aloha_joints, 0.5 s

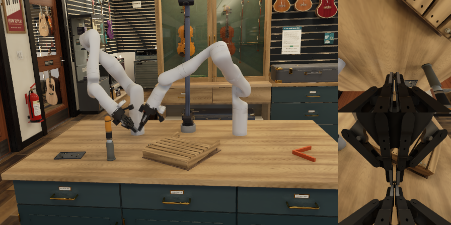R joints -54 38 -33 129 -31 41 141, 341 -276 117, 0 69 -73, 100 0 0, 2. L joints 23 56 -61 92 59 35 169, 341 -236 130, 0 -50 -87, 100 0 0, 6. Camera 2002 176 633, -96 -14 -24, -14 99 -4
[0.402, 0.978, -1.062, 1.602, 1.031, 0.618, 2.942, 0.07, -0.939, 0.658, -0.574, 2.251, -0.539, 0.722, 2.457, 0.02]

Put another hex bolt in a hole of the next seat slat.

[0.403, 0.979, -1.060, 1.602, 1.033, 0.617, 2.941, 0.04, -0.939, 0.655, -0.574, 2.250, -0.539, 0.725, 2.455, 0.16]
